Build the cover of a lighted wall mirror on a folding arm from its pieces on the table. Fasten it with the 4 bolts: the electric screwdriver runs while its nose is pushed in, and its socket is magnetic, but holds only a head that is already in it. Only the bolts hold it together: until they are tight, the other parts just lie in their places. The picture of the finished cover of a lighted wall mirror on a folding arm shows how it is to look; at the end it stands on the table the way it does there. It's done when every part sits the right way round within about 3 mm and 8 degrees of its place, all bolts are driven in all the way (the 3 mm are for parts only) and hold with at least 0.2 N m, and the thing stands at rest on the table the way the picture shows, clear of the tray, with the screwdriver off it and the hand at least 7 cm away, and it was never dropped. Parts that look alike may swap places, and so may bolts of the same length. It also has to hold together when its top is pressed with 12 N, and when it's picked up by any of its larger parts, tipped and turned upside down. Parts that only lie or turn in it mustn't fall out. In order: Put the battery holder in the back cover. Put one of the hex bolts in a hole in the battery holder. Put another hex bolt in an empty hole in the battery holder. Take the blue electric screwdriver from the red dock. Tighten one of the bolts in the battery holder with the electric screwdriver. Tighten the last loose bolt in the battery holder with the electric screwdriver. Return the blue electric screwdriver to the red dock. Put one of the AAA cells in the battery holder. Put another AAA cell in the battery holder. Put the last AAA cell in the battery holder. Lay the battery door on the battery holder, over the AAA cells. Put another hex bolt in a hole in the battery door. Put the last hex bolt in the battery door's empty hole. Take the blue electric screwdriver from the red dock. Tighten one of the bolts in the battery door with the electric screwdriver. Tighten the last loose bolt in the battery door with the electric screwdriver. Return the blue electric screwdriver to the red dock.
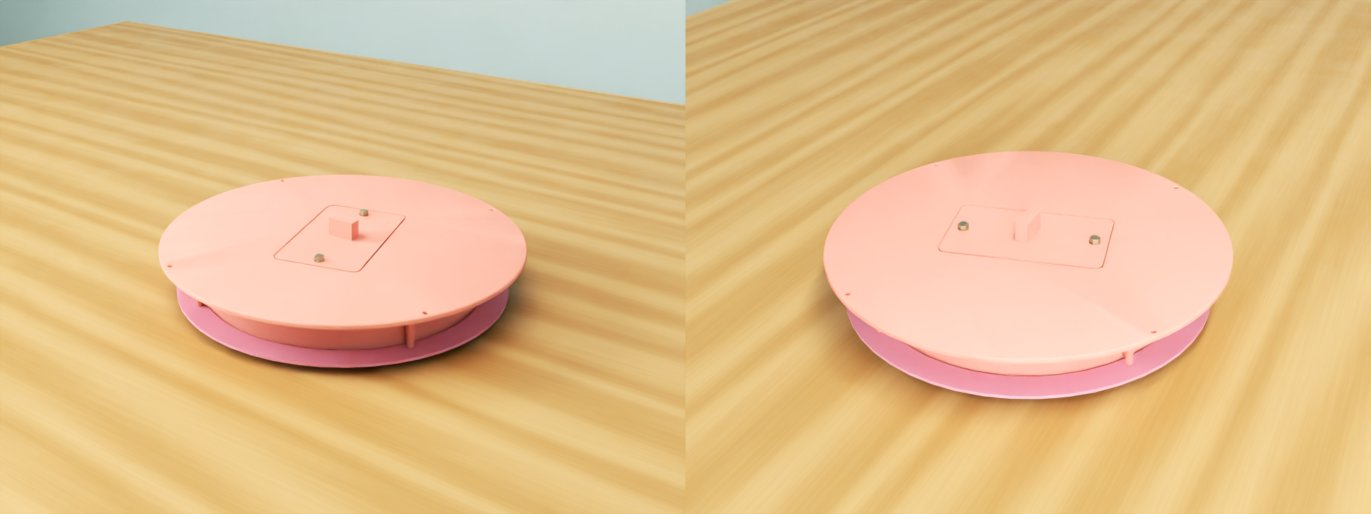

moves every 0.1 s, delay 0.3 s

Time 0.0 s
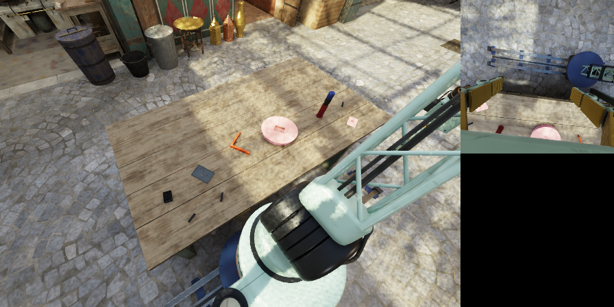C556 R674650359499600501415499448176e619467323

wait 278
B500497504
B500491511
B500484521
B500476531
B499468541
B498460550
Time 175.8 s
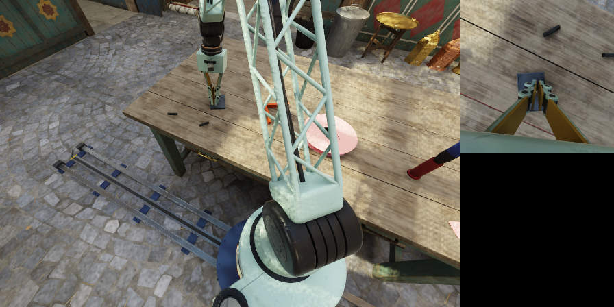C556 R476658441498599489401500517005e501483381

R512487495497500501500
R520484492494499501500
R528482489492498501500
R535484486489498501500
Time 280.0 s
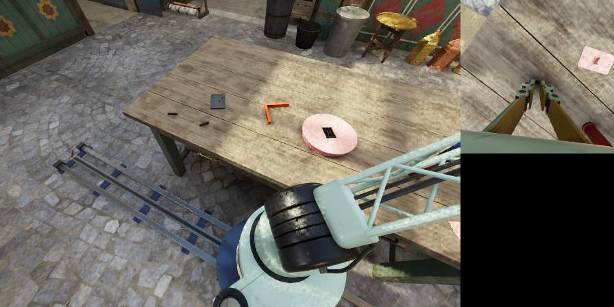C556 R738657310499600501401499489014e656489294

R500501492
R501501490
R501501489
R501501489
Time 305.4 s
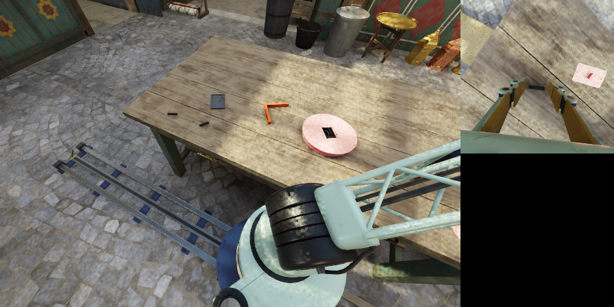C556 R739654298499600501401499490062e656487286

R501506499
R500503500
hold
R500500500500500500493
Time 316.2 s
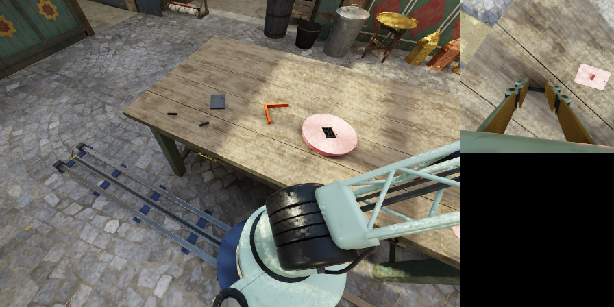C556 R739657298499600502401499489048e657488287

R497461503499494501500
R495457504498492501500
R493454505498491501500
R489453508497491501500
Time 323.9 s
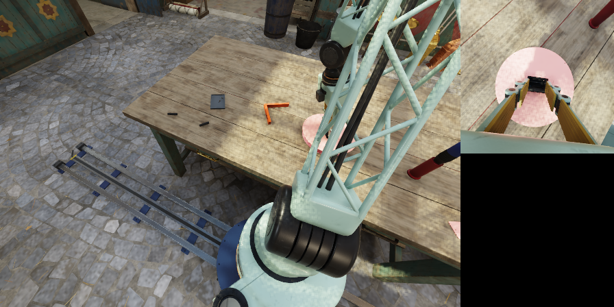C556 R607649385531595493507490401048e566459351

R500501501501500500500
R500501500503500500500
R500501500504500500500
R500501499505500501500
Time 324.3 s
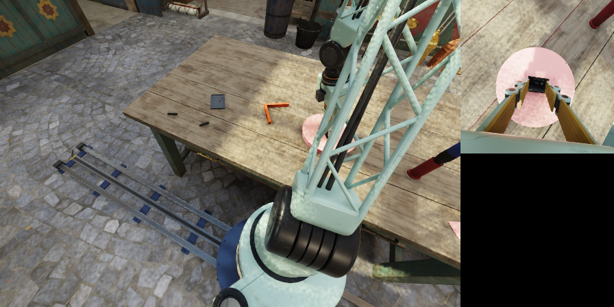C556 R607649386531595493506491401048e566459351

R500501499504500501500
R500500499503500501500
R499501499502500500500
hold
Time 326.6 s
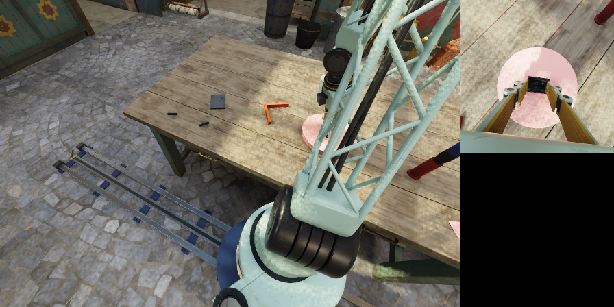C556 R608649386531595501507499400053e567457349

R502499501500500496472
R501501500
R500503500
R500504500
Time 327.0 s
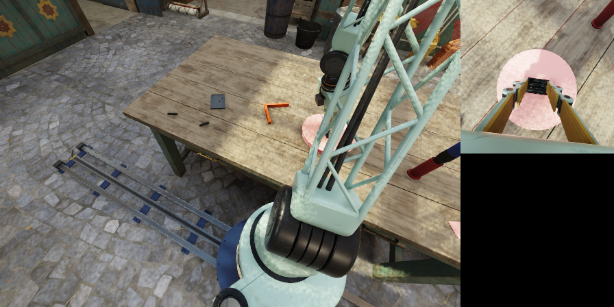C556 R608649386536593501507499400044e565458350

R499504500
hold
R498501499
R498501500
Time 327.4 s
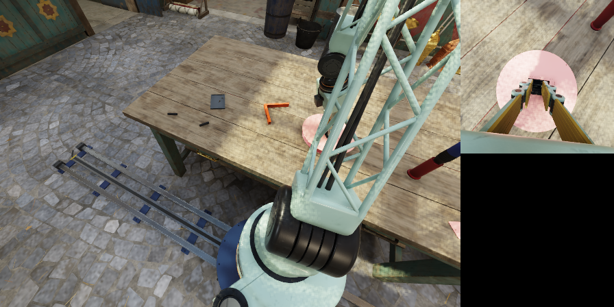C556 R609650386537593501507499400028e565459352

R497501500
R496501500
R496502500
hold
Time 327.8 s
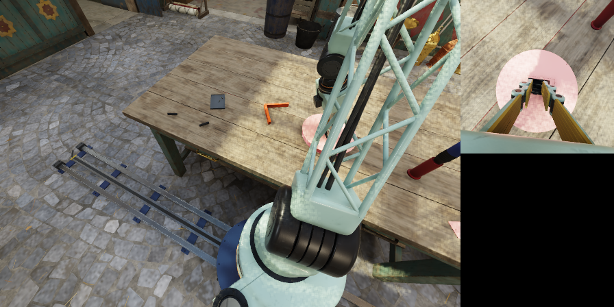C556 R608650386537593502506499400028e564459352

hold
hold
hold
hold
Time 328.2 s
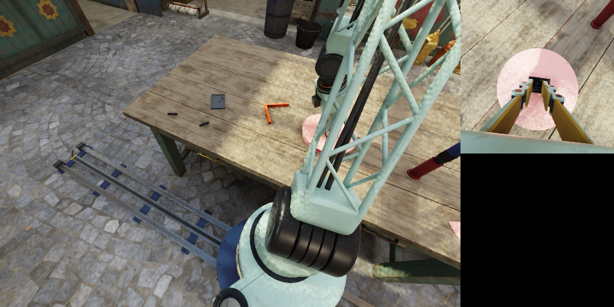C556 R607650386537593502507499400028e564459352

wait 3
R500501500
R500499500
R501498500
R503498500
R504500500
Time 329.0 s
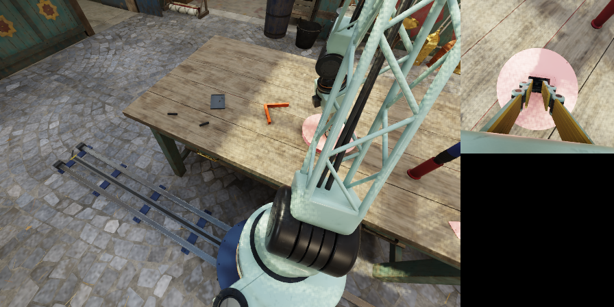C556 R607650386537593502507499400028e564459352

R503501500
R502502500
R500502500
hold
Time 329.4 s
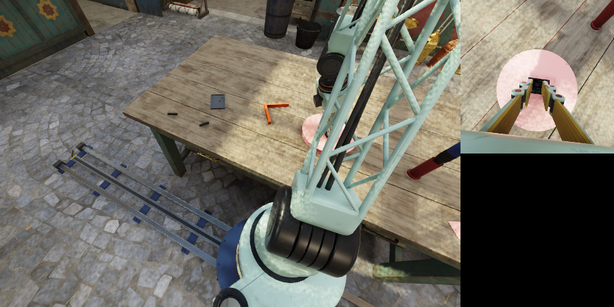C556 R608650386537593501507499400028e565459351

R497501500
R496501500
R496501500
R497501499
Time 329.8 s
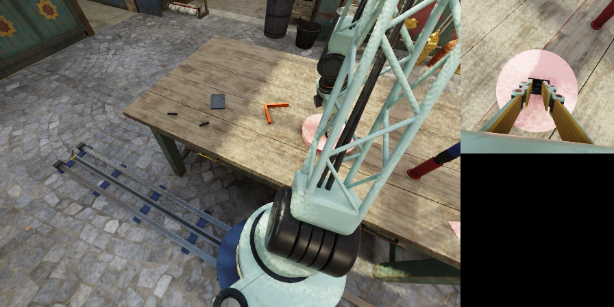C556 R608650386537593502507499400028e564459352

R499500499
R500499499
R502499500
R503500500
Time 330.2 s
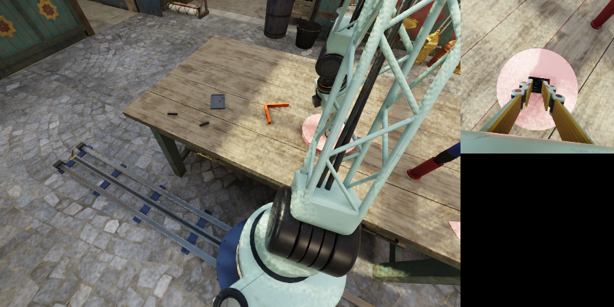C556 R607650386537593502507499400028e564459352

R504502501
hold
R501502500
R499502500
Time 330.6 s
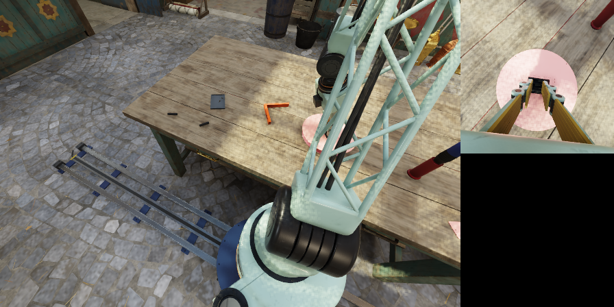C556 R608650386537593501507499400028e565459352

R498502500
R497501500
R497502500
R497501500
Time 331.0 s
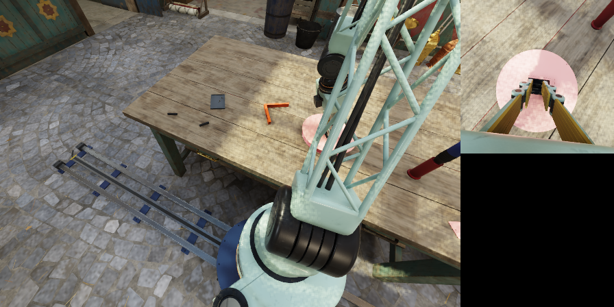C556 R608650386537593502507499400028e565459352

R497500500
R499499499
R502499499
R504500500
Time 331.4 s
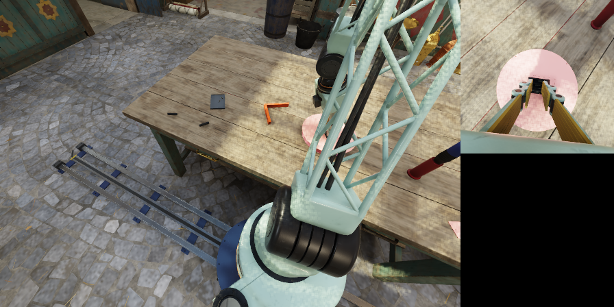C556 R607650386537593502507499400028e564459352

R503501500
R502502500
R500502500
R498502500
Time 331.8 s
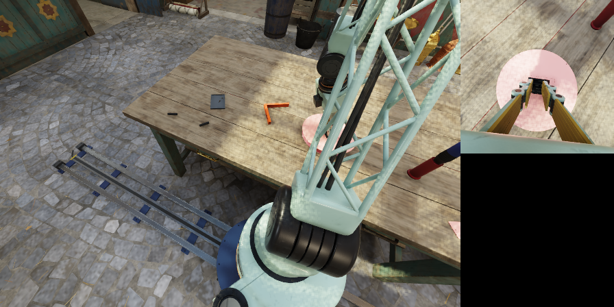C556 R608650386537593501507499400028e565459351

R497501500
R497501500
R496502500
R497502500
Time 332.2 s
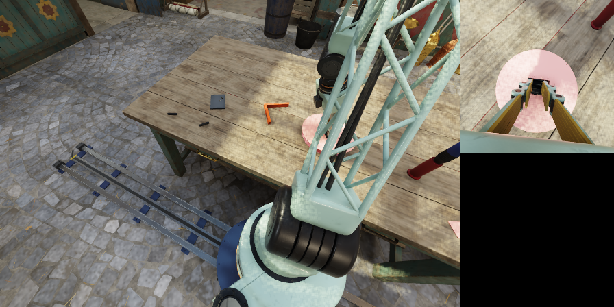C556 R608650386537593502506499400028e565459352

hold
R498502500
hold
hold
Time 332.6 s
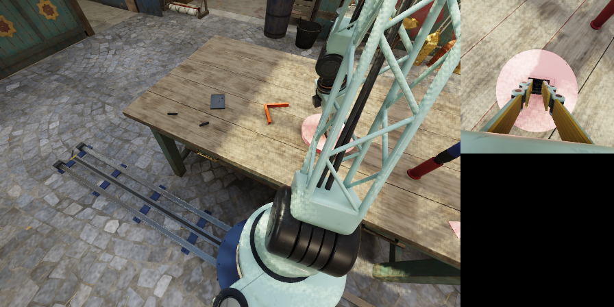C556 R607650386537593502506499400028e564459352

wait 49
R499501500
R499499500
R500496500500502501500
R501493499500505501500
R501490499500510502500
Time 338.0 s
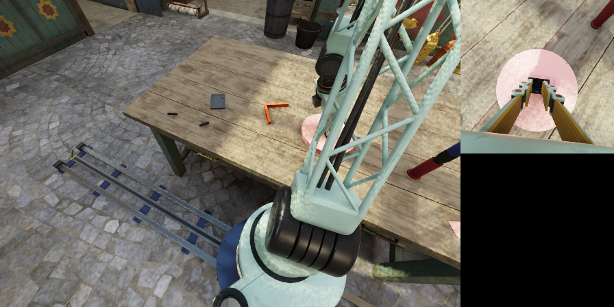C556 R607650386537593502506499400028e564459352

R501489500500515503500
R501489500500519504500
R501492500500523504500
R501493499501526505500
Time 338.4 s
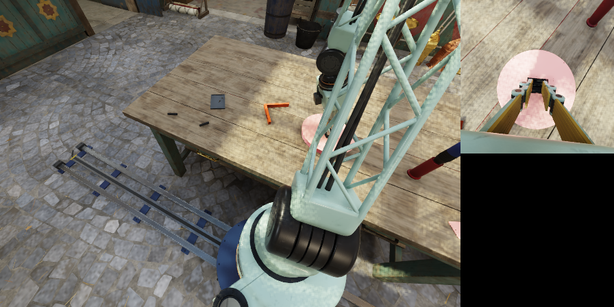C556 R607646385535594498496500400028e563456348

R501493500502528505500
R501492499502529505500
R501492499502529505500
R502492499503530505500
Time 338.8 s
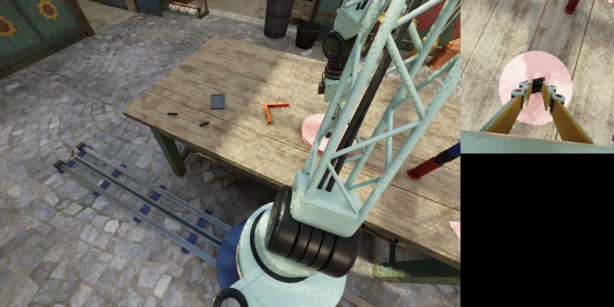C556 R607642385526596488458500409028e566456346

R502492500504530505500
R501493500504529504500
R502492500504529503500
R502492500505529503500
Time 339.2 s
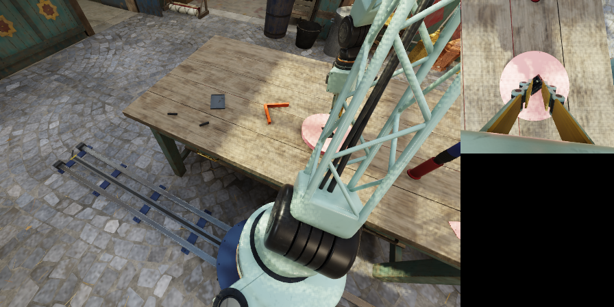C556 R607639385515598484428500431028e570455343

R502492500505529503500
R502492500506530502500
R502492500506530501500
R502491500505529500500
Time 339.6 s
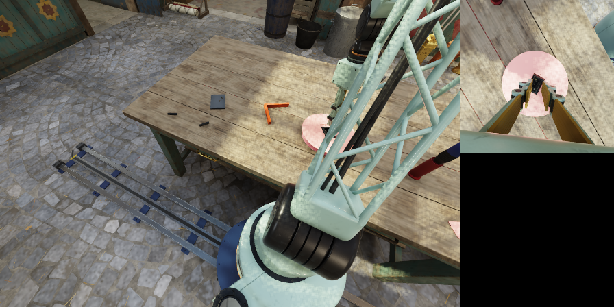C556 R608636385503599488404499472028e574454338

R501491501505528500500
R501492500505526500500
R502494499504522499500
R501496500503517499500
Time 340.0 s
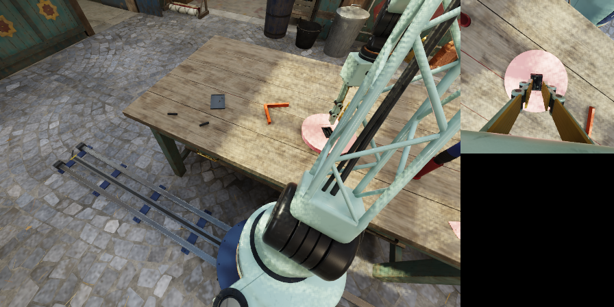C556 R608632385499600494400500510028e574451332

R500497501502512499500
R500498500501507500500
R500499500501503500500
hold
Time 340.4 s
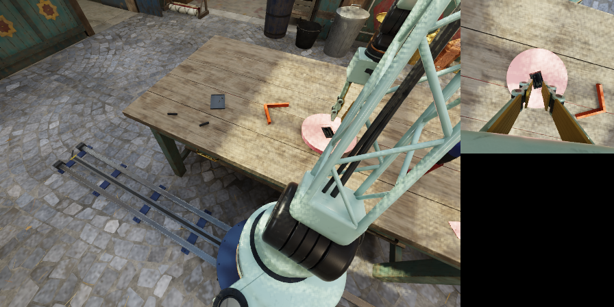C556 R609630385500600500409500541028e573449328

hold
hold
hold
hold
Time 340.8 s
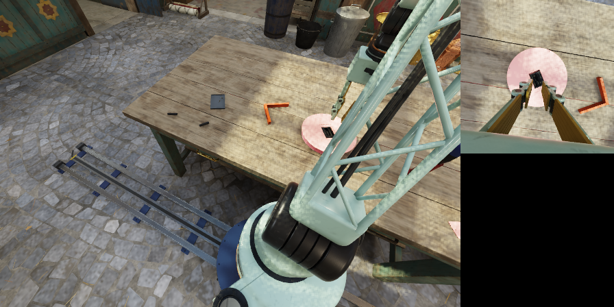C556 R609630385500600501410499543028e573449327

R499500500
R497500501 B497499500
R496500502 B495498501
R494500503 B493496502
R492500504 B491494502
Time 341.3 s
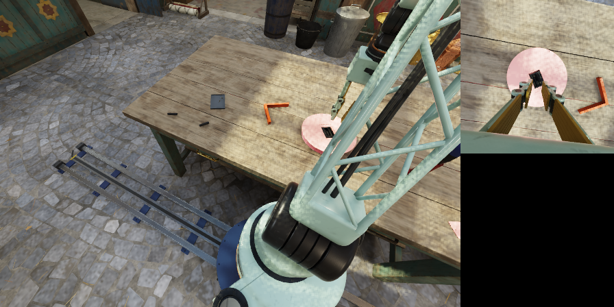C556 R608630385500600501410500543028e573449327

R491500505 B489493502
R491500505500501500500 B488493503
R489500506 B487493503
R488500506 B487492503
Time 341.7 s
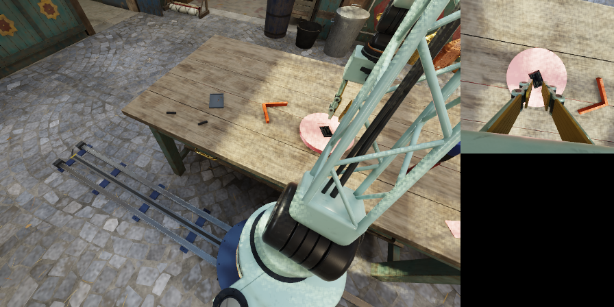C556 R605630387500600501410500543028e571449328

R489500506 B487491503
R489501506500501501500 B487492503
R490500506 B487493503
R491500506 B488494502
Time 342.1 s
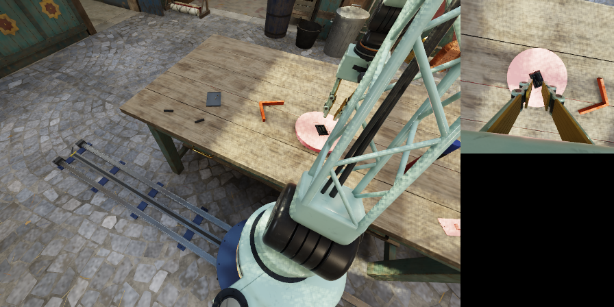C556 R601630389501600500410501544028e569449329

R492500505 B490494502
R493500503 B492495502
R496500503 B495497502
R497499501 B497498501
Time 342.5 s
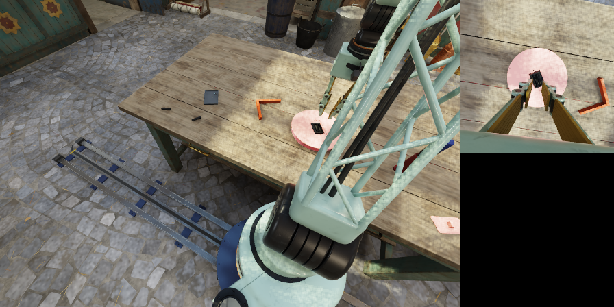C556 R597630392501600500410500545028e567449331

R499500501
hold
hold
hold
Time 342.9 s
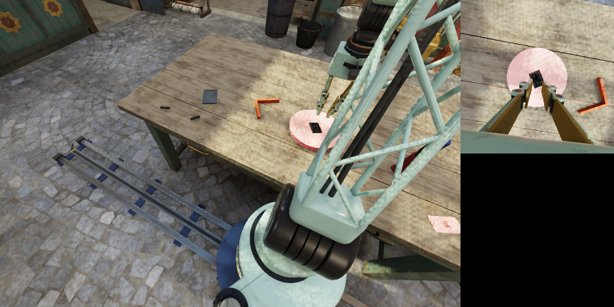C556 R595630392500600500410500544028e566449331

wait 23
R499498500
R498497501
R493494503499499499500
R487493505499497497503
